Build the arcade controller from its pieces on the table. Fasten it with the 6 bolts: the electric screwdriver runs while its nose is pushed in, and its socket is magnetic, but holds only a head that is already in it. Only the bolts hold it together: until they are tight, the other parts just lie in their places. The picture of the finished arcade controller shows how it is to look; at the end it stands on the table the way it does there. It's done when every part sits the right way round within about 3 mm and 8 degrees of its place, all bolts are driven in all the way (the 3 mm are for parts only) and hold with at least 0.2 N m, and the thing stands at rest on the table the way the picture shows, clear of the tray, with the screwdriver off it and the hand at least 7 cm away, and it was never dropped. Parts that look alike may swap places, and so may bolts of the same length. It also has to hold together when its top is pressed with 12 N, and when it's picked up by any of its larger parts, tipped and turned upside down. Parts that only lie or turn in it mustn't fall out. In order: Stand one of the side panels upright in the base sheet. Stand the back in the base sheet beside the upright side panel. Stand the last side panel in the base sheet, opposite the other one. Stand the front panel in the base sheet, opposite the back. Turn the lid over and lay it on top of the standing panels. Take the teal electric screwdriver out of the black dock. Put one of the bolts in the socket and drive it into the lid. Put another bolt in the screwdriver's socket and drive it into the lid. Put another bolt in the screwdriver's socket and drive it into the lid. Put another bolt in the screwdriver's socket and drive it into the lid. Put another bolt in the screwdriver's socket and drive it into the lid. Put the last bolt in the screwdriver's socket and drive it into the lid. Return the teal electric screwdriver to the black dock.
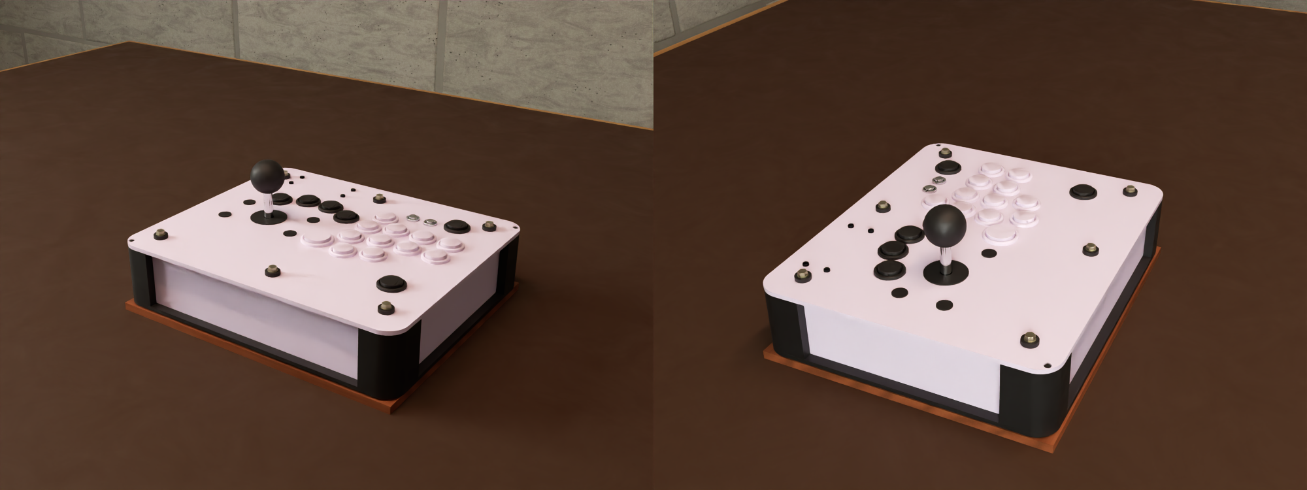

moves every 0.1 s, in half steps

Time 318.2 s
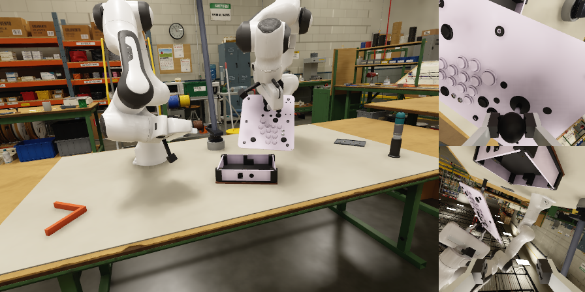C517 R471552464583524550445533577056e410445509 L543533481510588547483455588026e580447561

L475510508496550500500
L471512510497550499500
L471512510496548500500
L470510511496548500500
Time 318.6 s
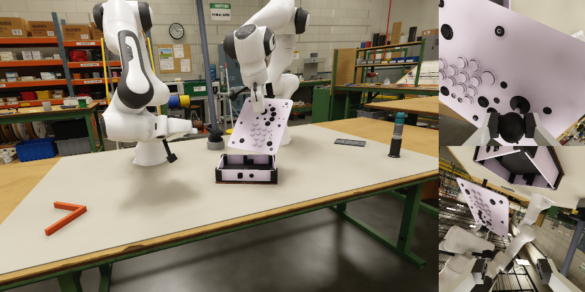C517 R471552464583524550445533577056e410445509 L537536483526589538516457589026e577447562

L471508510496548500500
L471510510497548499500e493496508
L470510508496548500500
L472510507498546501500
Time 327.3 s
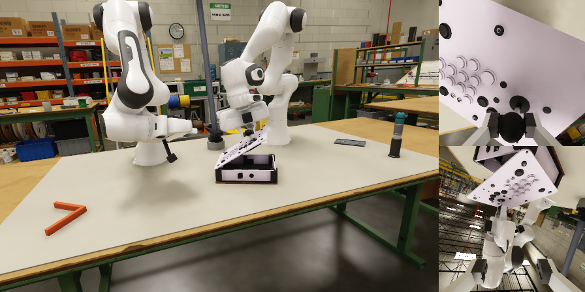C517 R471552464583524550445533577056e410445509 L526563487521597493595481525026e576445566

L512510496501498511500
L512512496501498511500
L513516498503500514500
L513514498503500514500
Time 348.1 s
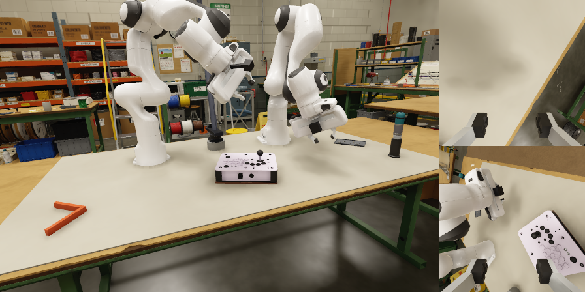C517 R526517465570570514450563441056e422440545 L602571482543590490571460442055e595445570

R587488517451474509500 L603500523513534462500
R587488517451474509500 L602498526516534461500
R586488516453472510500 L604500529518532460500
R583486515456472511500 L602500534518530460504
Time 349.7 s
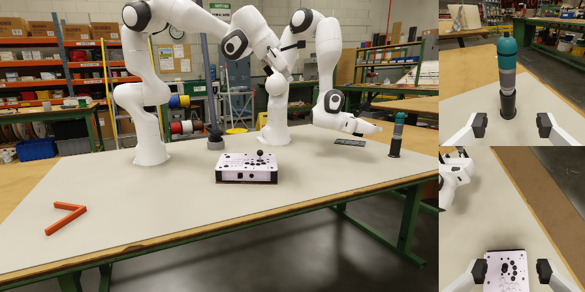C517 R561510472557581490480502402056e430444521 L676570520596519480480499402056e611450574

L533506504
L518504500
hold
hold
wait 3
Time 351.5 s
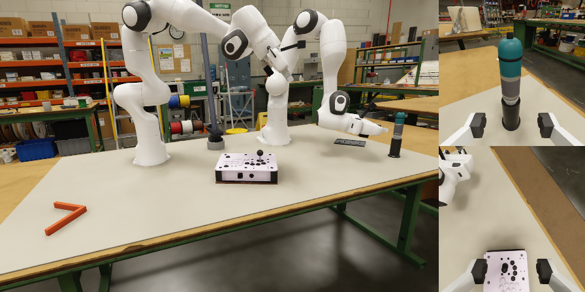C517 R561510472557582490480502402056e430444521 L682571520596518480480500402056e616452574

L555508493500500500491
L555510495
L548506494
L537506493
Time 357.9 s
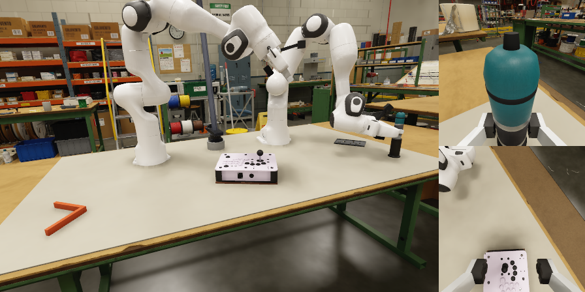C517 R561510472557582490480502402056e430444521 L698573517596518480479500402034e625457574

L500468500
L500446500
L500432500
L499424498498498501500
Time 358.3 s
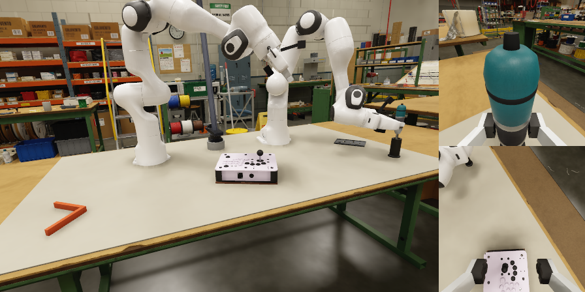C517 R561510472557582490480502402056e430444521 L698564517596518480479500402034e617451577

L497424495497498504500
L493424486491496509500
L487432473484494517500
L477452453474490528500
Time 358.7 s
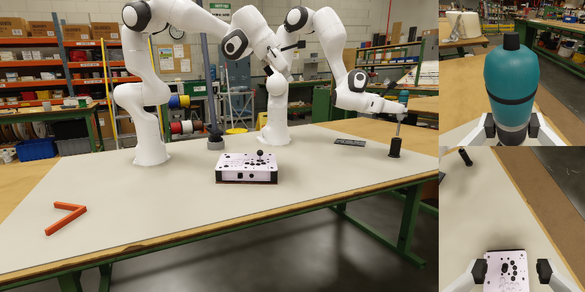C517 R561510472557582490480502402056e430444521 L696548514595524481483492402034e603445581

L471476441467486537500
L465492433463484538500
L464500431463482538500
L464502431464480540500
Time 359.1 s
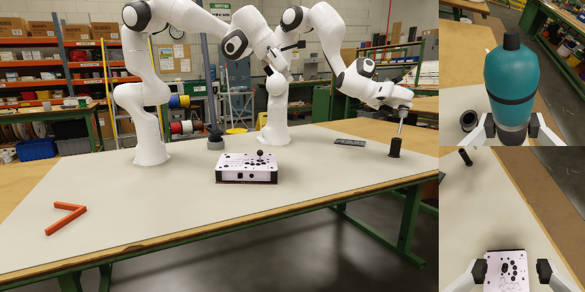C517 R561510472557582490480502402056e430444521 L689545501588545484501464407034e601444580

L464502435465478542500
L458502438467474541500
L456502442469472537500
L448500445471470537500e510504493
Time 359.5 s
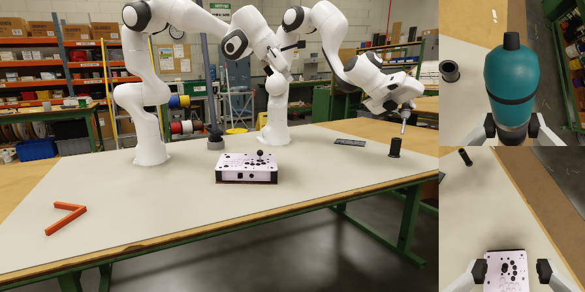C517 R561510472557582490480502402056e430444521 L680546487574566486532447421034e603445577

L444498450474468537500
L441496453474466537500
L438500455477464538500
L436500456480462537500
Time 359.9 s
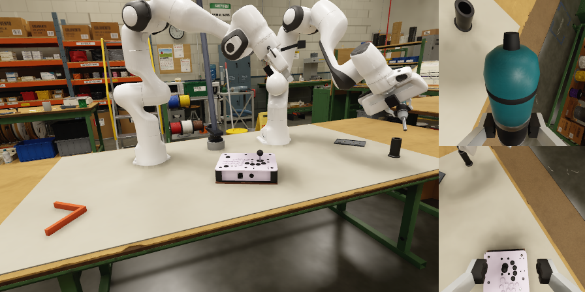C517 R561510472557582490480502402056e430444521 L669546478559580489561447441034e604446576

L433500455484460535500
L432500458486458536500
L431500460489456537500
L432498462490456534500
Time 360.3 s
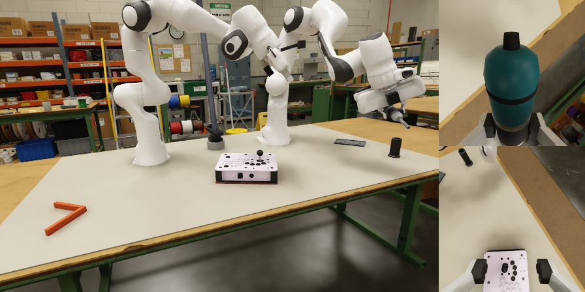C517 R561510472557582490480502402056e430444521 L653546468535594494590465475034e605447572

L431500465492456533500
L429500470496454533500
L429498473499454534500
L427496474501454533500
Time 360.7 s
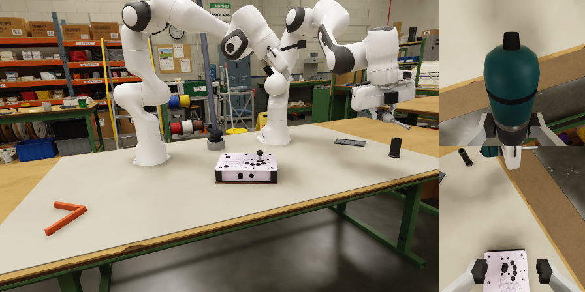C517 R561510472557582490480502402056e430444521 L640546462515599498599485506034e607450569

L428498476505454533500
L429498477509454531500
L430498481511454532500
L430496490513454531500
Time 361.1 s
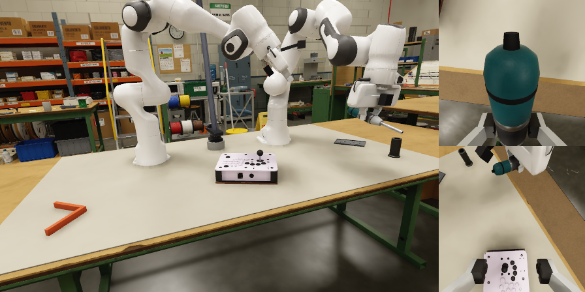C517 R561510472557582490480502402056e430444521 L623546456487599504589509545034e609453565

L430498503517454530500
L429496515519456529500
L429496524521456530500
L430494530526456530500
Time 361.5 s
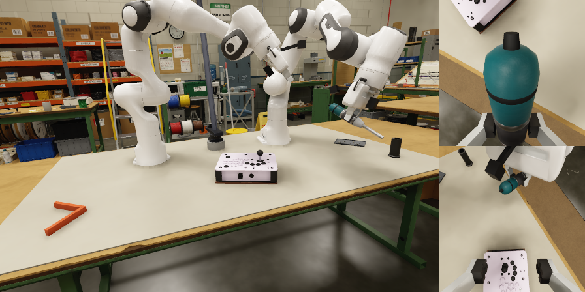C517 R561510472557582490480502402056e430444521 L607546458464593509565518574034e609452564

L429496533528458529500e500496509
L430496530529460528500
L430496530531462527500
L429492528533464526500
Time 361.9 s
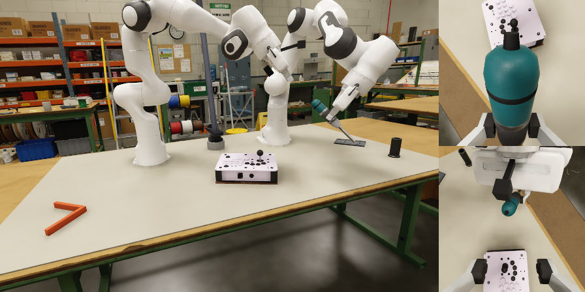C517 R561510472557582490480502402056e430444521 L592545465443581513535510593034e608451566

L432484525529470522500
L444470519518482514500
L462462514508492507500
L479468508
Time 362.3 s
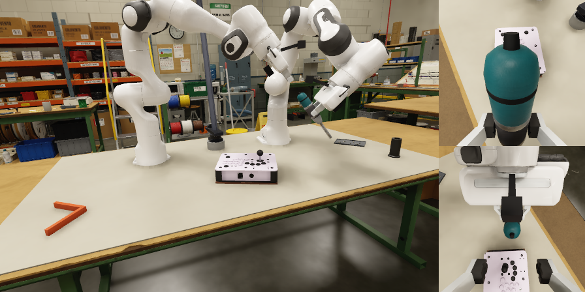C517 R561510472557582490480502402056e430444521 L579540469432572514520499598034e603448569

L491480504
L496490502
hold
hold
L500500500
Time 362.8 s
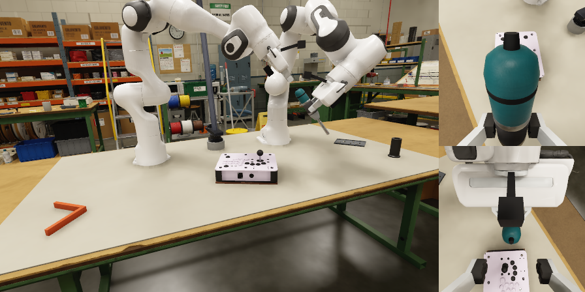C517 R561510472557582490480502402056e430444521 L578537469431571514520499598034e601447570

hold
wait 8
R500500500498500501503
R506506499
R513514498500500500492
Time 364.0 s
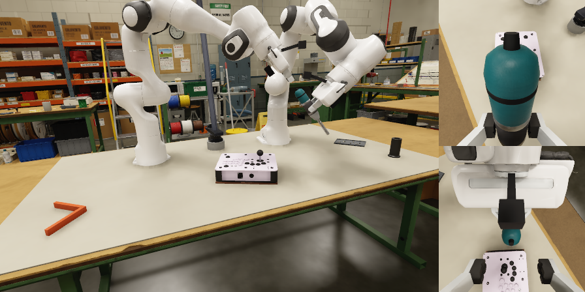C517 R562511472557582489480501402059e430444521 L578537469432572514520499598034e601447570

R519528497
R526540498500498500491
R527544496
R524536495
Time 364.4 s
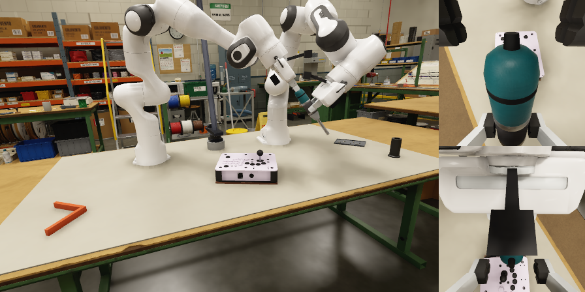C517 R567518471556582490481501402050e434448513 L578537469432572514520499598034e601447570

R521528497
R518526496
R514522497
R511518499
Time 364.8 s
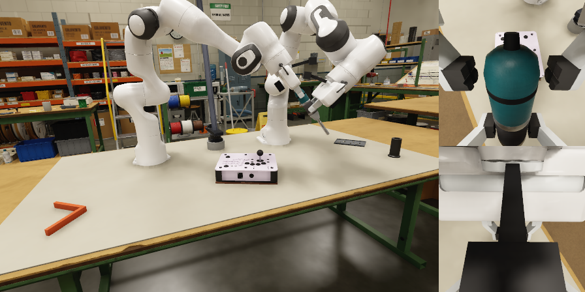C517 R571524471557582490481501402050e438451509 L578537469432572514520499598034e601447570

R506508499
hold
hold
R500500500502500499460
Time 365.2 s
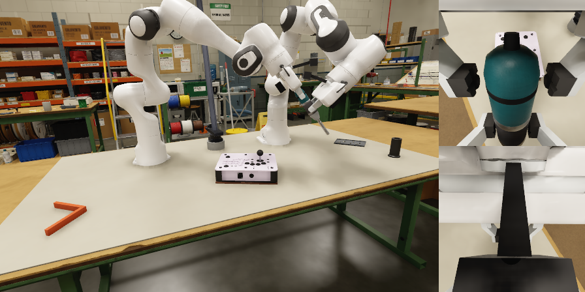C517 R572525471557582490481501402050e439452508 L578537469432571514520499598034e601447570

R500500500502500499460
R499502498500500500460
R500500500
R500500500500500500465
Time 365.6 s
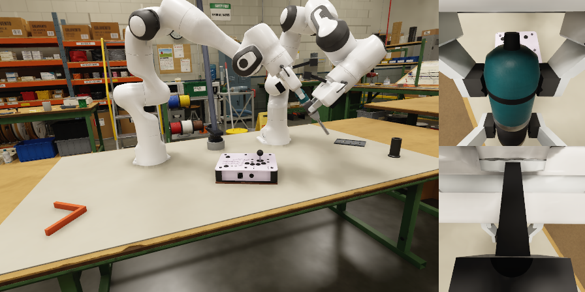C517 R572525471557582491481502402034e439452508 L578537469432571514520499598034e601447570

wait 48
L500500500500500500520
hold
hold
hold
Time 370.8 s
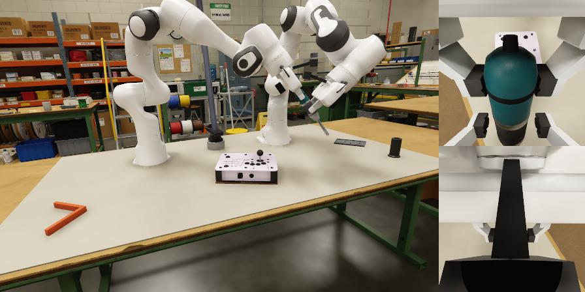C517 R571526470557582491481502402034e439452508 L578537469432571514519499598054e601447569

hold
L506494499
L515486499
L532472497
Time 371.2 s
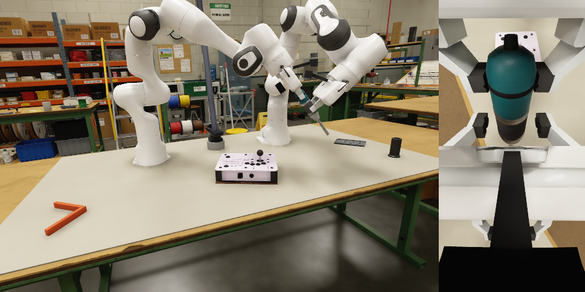C517 R572525470557582491481502402034e439452508 L579536469432571514519499598054e601447570

L548458498499500498493
R496496497498498501500 L564466517498500492500
R490494494498494505500 L571492545496502484489
R476490487495488513500 L574518564497500479500
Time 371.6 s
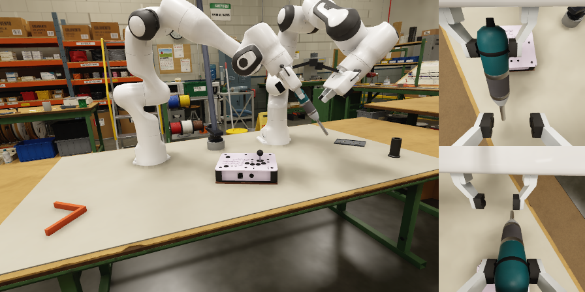C517 R571525470555583491483501401034e439452508 L592530473436576513520500598041e597445574

R461486479493480521500 L571530572496500478493
R450480471492472529500 L566536579496500478500
R441474467492466533500 L563538583497500477496
R433470464493464535500 L560540582497500477500
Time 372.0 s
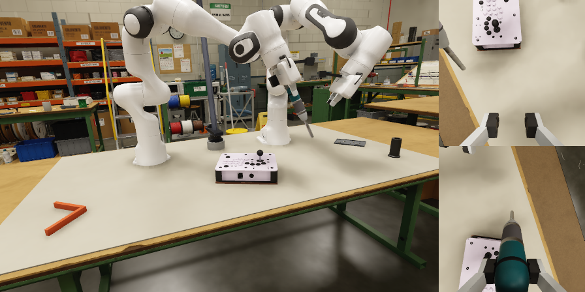C517 R561522464539592495504494400034e434449509 L606537490449585510520500598030e583441581

R429470464494464537500 L562542581497500475497
R431474465495464536500e488500490 L562540581497500475500e439498517
R438478468499464534500 L560536580497500477496
R446482468502468530500 L560536580498500479500
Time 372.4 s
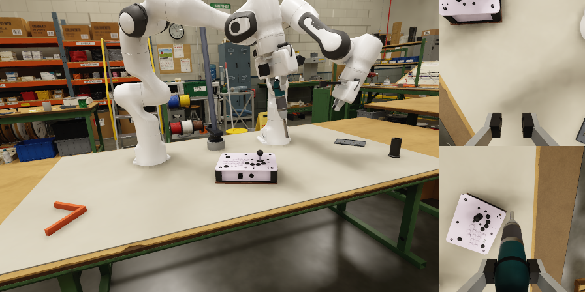C517 R547516457515599499532495406034e431449508 L619545507463593508520500598023e571440584

R456484475501474524500 L562536581497500479497
R469486482500482518500 L562536581497500479500e471504505
R481490489499490512500 L562536581497500481497
R490496494499496507500 L562538581498500483500
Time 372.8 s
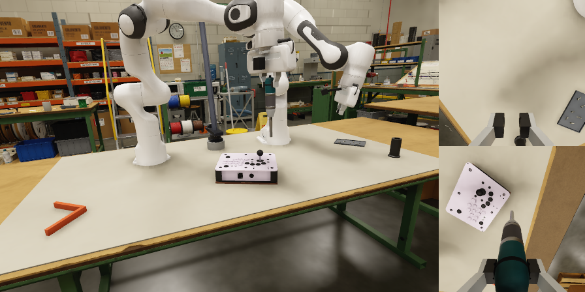C517 R540514453501600501546500411034e432450506 L633553524476597505520500598017e566441586

R496498497499498503500 L560542582498500483496
L560542580499500485500e513498494
L559540578498500487500
L560538577498500487500
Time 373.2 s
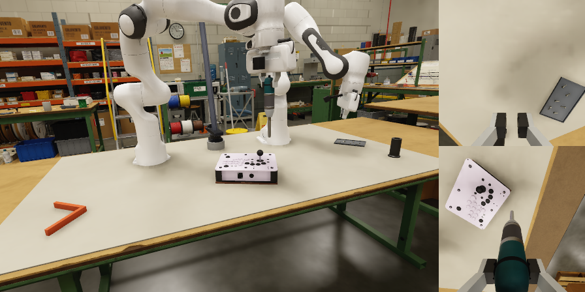C517 R539514453500600501547501412034e432450506 L646561541485599503520500598013e569440586

L561538579498500487500
L562538576498500487500
L562538576499498489503
L561538575499498489500
